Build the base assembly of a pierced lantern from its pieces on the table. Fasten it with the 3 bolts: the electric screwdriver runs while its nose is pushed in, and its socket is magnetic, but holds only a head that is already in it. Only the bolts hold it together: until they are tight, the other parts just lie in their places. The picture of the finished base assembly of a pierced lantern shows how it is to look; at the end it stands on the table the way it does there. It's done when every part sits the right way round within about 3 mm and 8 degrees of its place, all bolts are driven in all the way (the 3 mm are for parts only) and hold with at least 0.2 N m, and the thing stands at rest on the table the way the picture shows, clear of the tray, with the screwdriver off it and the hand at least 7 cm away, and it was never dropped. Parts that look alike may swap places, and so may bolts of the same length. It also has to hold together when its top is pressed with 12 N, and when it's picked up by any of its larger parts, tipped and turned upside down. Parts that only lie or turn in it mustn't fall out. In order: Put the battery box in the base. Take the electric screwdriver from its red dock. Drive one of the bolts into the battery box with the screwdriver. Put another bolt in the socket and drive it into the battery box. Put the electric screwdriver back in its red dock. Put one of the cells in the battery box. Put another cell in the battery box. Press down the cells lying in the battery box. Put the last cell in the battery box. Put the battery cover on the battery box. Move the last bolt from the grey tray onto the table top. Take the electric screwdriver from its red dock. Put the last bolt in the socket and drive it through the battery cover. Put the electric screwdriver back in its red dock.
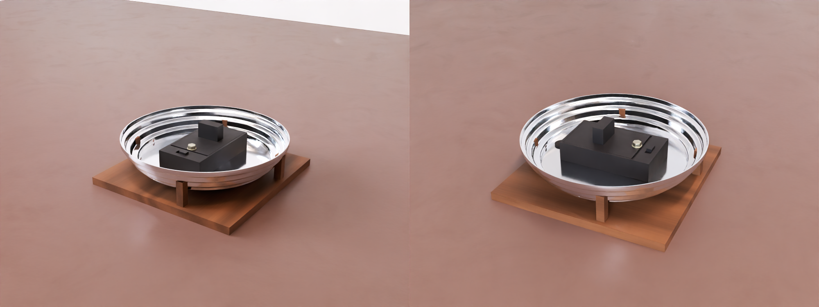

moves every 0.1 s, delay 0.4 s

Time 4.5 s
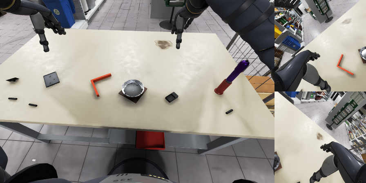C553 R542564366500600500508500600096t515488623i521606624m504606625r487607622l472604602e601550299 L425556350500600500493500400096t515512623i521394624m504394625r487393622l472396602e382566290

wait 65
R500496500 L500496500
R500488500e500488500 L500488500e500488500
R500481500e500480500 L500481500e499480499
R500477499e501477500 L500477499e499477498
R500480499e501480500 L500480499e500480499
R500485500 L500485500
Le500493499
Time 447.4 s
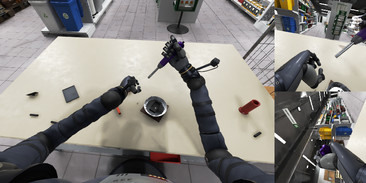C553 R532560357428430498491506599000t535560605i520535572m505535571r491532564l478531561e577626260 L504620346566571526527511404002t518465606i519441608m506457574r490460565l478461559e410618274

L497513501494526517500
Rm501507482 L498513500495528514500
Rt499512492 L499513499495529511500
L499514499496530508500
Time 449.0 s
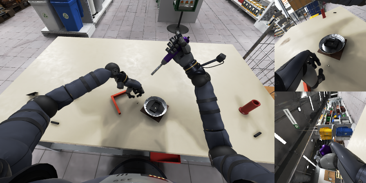C553 R535557358428430498491506599000t535561605i520535572m505535571r491532564l479531561e580624262 L498645345503597477403498477002t518466606i518440608m506457574r490460566l478461560e413596300

hold
hold
hold
hold
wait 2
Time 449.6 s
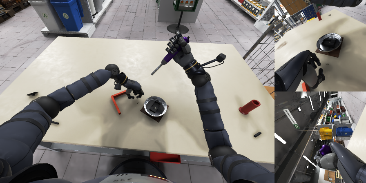C553 R535557358428430498491506599000t535561605i520535572m505535571r491532564l478531561e580624262 L498646345504597478402500482002t518466606i518440608m506457574r490460566l478461560e414597300

hold
hold
hold
hold
hold
hold
hold
hold
hold
Rl499511489
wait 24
Rm501507482
hold
hold
hold
hold
hold
hold
Rr499511490
hold
hold
hold
hold
hold
hold
hold
Rm500507482
hold
hold
hold
hold
hold
hold
Rr499511489
hold
hold
hold
hold
hold
hold
hold
hold
hold
hold
hold
hold
hold
hold
hold
hold
hold
L501500498500501500500
L502501495
L505503493500502500500
L506506491500503501500
L507507490500503501500
L507508490500503500500
L505507493
L502505497
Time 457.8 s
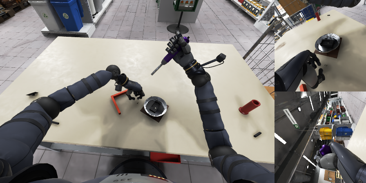C553 R535557358428430498491506599000t535561605i520535572m505535571r491532564l478531561e580624262 L500647343503597478401500484002t518466606i518440608m506457574r490460566l478461560e414597300

L500503499
hold
hold
hold
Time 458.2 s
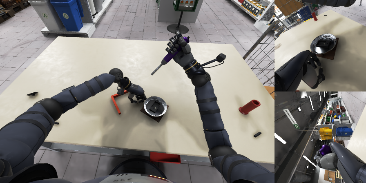C553 R535557358428430498491506599000t535561605i520535572m505535571r491532564l478531561e580624262 L502651339502597478401499487002t518466606i518440608m506457574r490460566l478461560e416599299

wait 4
L500500500
L500503500
L500504500
L500504499
hold
Li499500500
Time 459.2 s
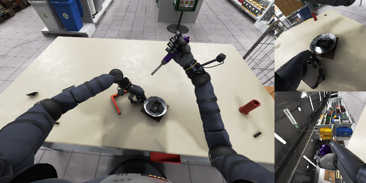C553 R535557358428430498491506599000t535561605i520535572m505535571r491532564l478531561e580624262 L502651339502597478401499487002t518466606i518440608m506457574r490460566l478461560e416599299

L499503499t499500501
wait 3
Li499500501
Le505507496
hold
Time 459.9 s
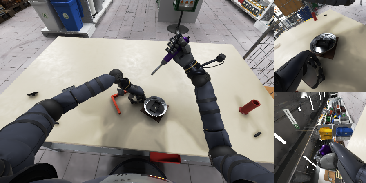C553 R535557358428430498491506599000t535561605i520535572m505535571r491532564l478531561e580624262 L502652339503598478401500487002t518466606i518440607m506457574r490460566l478461560e416600299

Rm501507483
Li500501500
L500504500t500498499i500503499m500500499r500500498l501499499
L500505500t501497498i501504498m500500497r500500497l501500497
Rr500511490
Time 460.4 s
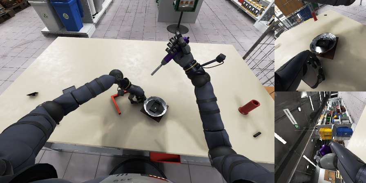C553 R535557358428430498491506599000t535561605i520535572m506535571r491532564l478531561e580624262 L502652339503597478401500487002t518466606i518440608m506457574r490460566l478461560e417601298

L499505499m500500497r500500497l500500497
Lt500498500m500500497r500500497l500500497
Lm500500497
Lm500500497r500500497l500499498
Li500501501m500500497l500499498
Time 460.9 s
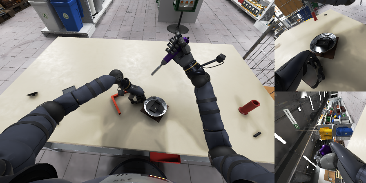C553 R535558358428430498491506599000t535561605i520535572m506535571r491532564l478531561e580624262 L502653340503598478401500487000t518463604i519444606m506457571r490460563l479461557e417602298

Lm500500497r500499498
Rr499511489 Lr500499498l500499499
Rm500507482 Lt500499500i500501500m500499498l500499499
Rt498512493 Lr499499499
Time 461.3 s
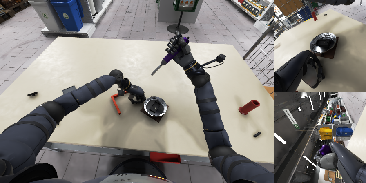C553 R535557358428430498491506599000t535561605i520535572m506535571r491532564l478531561e580624262 L502653340503598478401500487000t518462604i519444605m506457568r490460560l479460554e417602298

hold
hold
hold
L499503499
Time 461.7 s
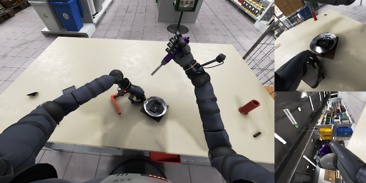C553 R535557358428430498491506599000t535561605i520535572m505535571r491532564l478531561e580624262 L502653340503598478401500487000t518462604i519444606m506456565r490459558l478459552e417602298

hold
L499502499
Li500501501
Rt499512492 Lt500499501
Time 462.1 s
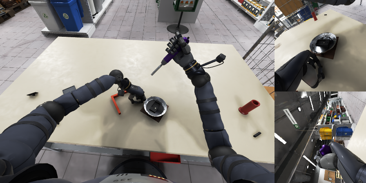C553 R535557358428430498491506599000t535561605i520535572m505535571r491532564l478531561e580624262 L502653340503598478401500487000t518462604i519445605m506456564r490458558l478459552e417602298

L499501500
L499501500t500499500i500501500
L500499500t499498500i500502500
L500496500
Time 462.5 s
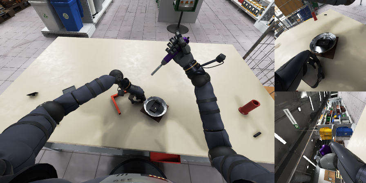C553 R535557358428430498491506599000t535561605i520535572m505535571r491532564l478531561e580624262 L502652339502597478401500487000t518462604i519445606m506456564r490458558l478459552e417602298

Rt499511493 L501493499
Rr499511490 L501492499t500498500i500502500
Rt499511494 L500493500
hold
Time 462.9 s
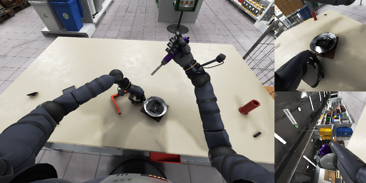C553 R535557358428430498491506599000t535561604i520535572m505535571r491532564l478531561e580624262 L502652339502597478401499487000t518460605i519446606m506456564r490458558l478459552e417601298

Lt501498499i501503499
Rl498511489
Lt500497499
Rl499511489
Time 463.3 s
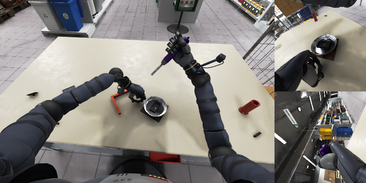C553 R535557358428430498491506599000t535561604i520535572m505535571r491532564l478531561e580624262 L502649339502597478401499487000t518460605i519446607m506456564r490458558l478459552e417601299

hold
Li500503498
hold
Lt501497498
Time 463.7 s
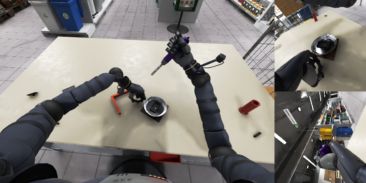C553 R535557358428430498491506599000t535561605i520535572m505535571r491532564l478531561e580624262 L502649339502597478401499487000t518460606i520447608m506456564r490458558l478459552e417601299

hold
hold
hold
hold
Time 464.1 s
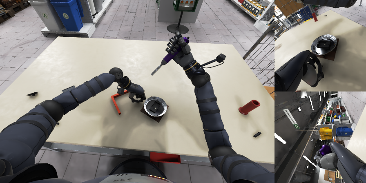C553 R535558358428430498491506599000t535561605i520535572m505535571r491532564l478531561e580624262 L502649339502597478401499487000t517460606i519447608m506456564r490458558l478459552e417601299

Rr498511489
hold
hold
Rr499511489
Rt500512493l500511488
hold
hold
hold
Rt499512492
hold
Rr500511490
hold
Rl500511489
hold
hold
Rt498511493
Rl499511489
hold
Rt499511494
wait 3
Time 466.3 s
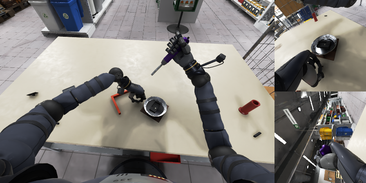C553 R535558358428430498491506599000t535561605i520535572m505535571r491532564l478531561e580624262 L502649339502597478401499487000t518460606i519447607m506456564r490458558l478459552e417601299

hold
Rr499511489
Rm501507483
L500502499
L500505500
L500506500
L500505500t500498499i500502499
Lt500499500i500501500
L500501499t500501500i500499500
Lt500503500i500497500
Lt500504500i500496500
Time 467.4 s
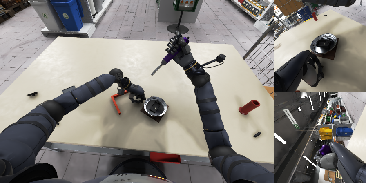C553 R535558358428430498491506599000t535561605i520535572m506535571r491532564l478531561e580624262 L502651339502597478401499487000t518460606i519447607m506456564r490458558l478459552e417601298

Rm500507483 Lt500504500i499495500m500500502r500500502l500500502
Rr499511490 Lt500503500m500500506r500501504
Lm500501507l501502505
L500499500m500501506r500500504
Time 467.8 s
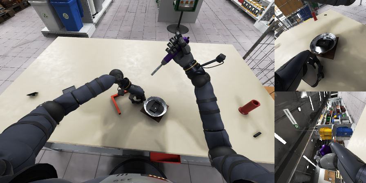C553 R535558358428430498491506599000t535561605i520535572m506535571r491532564l478531561e580624262 L502652339502597478401499487000t518461606i519445607m506456564r490458558l478459552e417602298

L499497500r500499503l500500503
L498494501m500500502r500500502l500500502
L496490505m500500502r500500502l500500502
Rl499511490 L494488508
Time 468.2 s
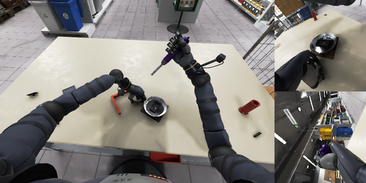C553 R535558358428430498491506599000t535561605i520535572m505535571r491532564l478531561e580624262 L502652339502597478401499487001t518465606i518441608m506456569r490459561l478460555e417602298

L493489510r500501501
L494492509r500501501
L496495505
hold
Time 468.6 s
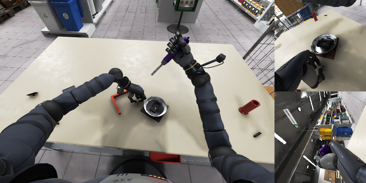C553 R535558358428430498491506599000t535561605i520535572m505535571r491532564l478531561e580624262 L501649341502597478401499487001t518465606i518441608m506457573r490459565l479461559e417600299

Rm500507482
Rl500511489
hold
hold
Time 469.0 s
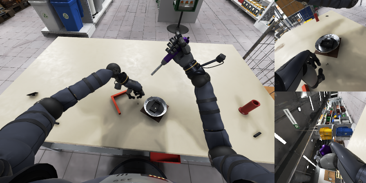C553 R535558358428430498491506599000t535561605i520535572m505535571r491532564l478531561e580624262 L499646344502597478401499487001t518465606i518441608m506457574r490460566l479461559e416598300

hold
Rl499511489
Rr499511489
hold
hold
hold
hold
Rm501507482 L500500500
hold
hold
hold
hold
hold
hold
hold
hold
hold
hold
hold
Rm500507482l499511488
hold
hold
hold
hold
hold
hold
Rt499512492
hold
hold
hold
Rt499511493
hold
Rt499511494
hold
hold
hold
hold
Rl500511489
hold
hold
hold
Rl499511489
hold
hold
hold
hold
hold
hold
hold
hold
hold
hold
hold
hold
Rr499511490
hold
hold
hold
hold
Rm501507482
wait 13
Rm500507482
Rl500512490
hold
hold
Rl499511489
hold
hold
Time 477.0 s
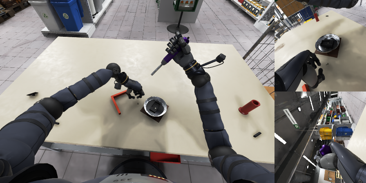C553 R535558358428430498491506599000t535561605i520535572m505535571r491532564l478531561e580624262 L499646344502597478401499487001t518465606i518441608m506457574r490460566l479461559e416598300

hold
hold
Rt498512492
hold
Rr499511489
Rl499511489
hold
Rt499511494
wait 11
Rr500511489
Rl499511488
hold
Rt500511493
hold
Rl499511489
hold
Rr499511489
hold
hold
hold
hold
Rt498511493
hold
Rr499511490
Rt499511494
hold
L501501498
L503502495
L505505491499499500500
L505508489500498500500
L505509489500498500500
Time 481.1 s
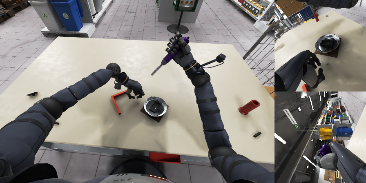C553 R535558358428430498491506599000t535561605i520535572m505535571r491532564l478531560e580624262 L499646344502597478401499487001t518465606i518441608m506457574r490460566l479461559e416598300

L504509491
L503507494500499500500
Rl500511489 L501505497
hold
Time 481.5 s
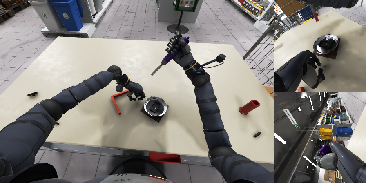C553 R535558358428430498491506599000t535561605i520535572m505535571r491532564l478531560e580624262 L500648341503597477401499486001t518465606i518441608m506457574r490460566l479461559e416600299

hold
hold
hold
Rt499512493
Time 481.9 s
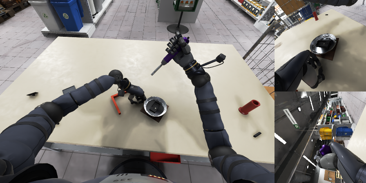C553 R535558358428430498491506599000t535561605i520535572m505535571r491532564l478531560e580624262 L502652338503597477401499484001t518465606i518441608m506457574r490460566l479461559e416602297

Rm501507482
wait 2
L500500500
L500502500
Rt499512492 L500504500
L500504499
L500504499t500501501
Li500499501
L500503499
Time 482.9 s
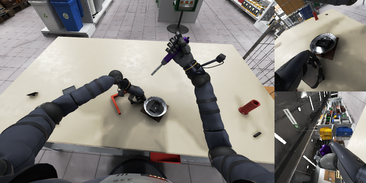C553 R535558358428430498491506599000t535560605i520535572m506535571r491532564l478531561e580624262 L502652338503597477401499484001t518465606i518441607m506457574r490460566l479461559e416602297

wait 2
Lt499501502i499499502
Li499498502
Le503506497
Rt499511494m500507482
hold
Lt500500501i500500501
Rl499511490 Lt500498499i500503499m500499499r500500499l500500499
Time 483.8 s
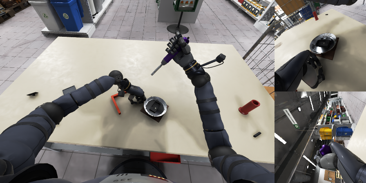C553 R535557358428430498491506599000t535561604i520535572m506535571r491532564l478531561e580624262 L502652339503597478401500484001t518465606i518441608m506457574r490460566l479461559e417603297

L500504499t500497498m500500497r500500497l501500497
L500505499i500504498
L499505499t500498499i500503499m500500497r500500497
Rl499511489 Lm500500497r500500497l500500498
Lm500500497l500500498
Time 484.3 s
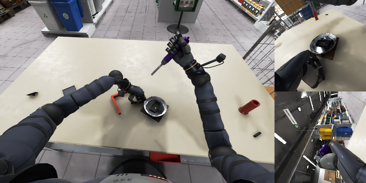C553 R535557358428430498491506599000t535560605i520535572m505535571r491532564l478531561e580624262 L502652339503597478401500484000t518464605i518442607m506457573r490460565l479461558e417603296

Lt500499501m500500497r500500497l500500498
Lm500500497r500499497l500499498
hold
Rt498512493 Lt500499500i500501500m500499498l500499499
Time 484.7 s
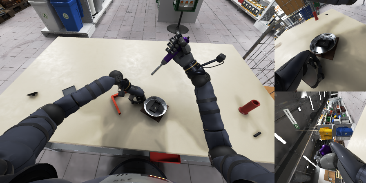C553 R535557358428430498491506599000t535560605i520535572m505535571r491532564l478531561e580624262 L502652339503597478401500484000t518462604i519444606m507457569r490460561l479461556e417604297

Lr500499499l500499499
Lm500499499
Rt499512492 Lr500499499
Li500501501r500499499
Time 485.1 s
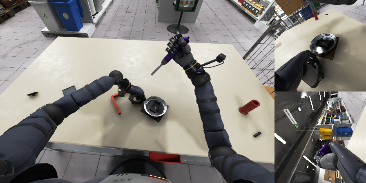C553 R535557358428430498491506599000t535560605i520535572m505535571r491532564l478531561e580624262 L502652339503597478401500484000t518461604i519445606m507456566r490459558l478460553e417603296

hold
hold
Lt500499500i500501500
L498503499
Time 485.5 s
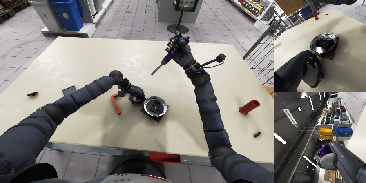C553 R535557358428430498491506599000t535561604i520535572m505535571r491532564l478531561e580624262 L502652339503597478401500484000t518461604i519445606m507456565r490458558l478459552e417603296

hold
hold
L499502498
hold
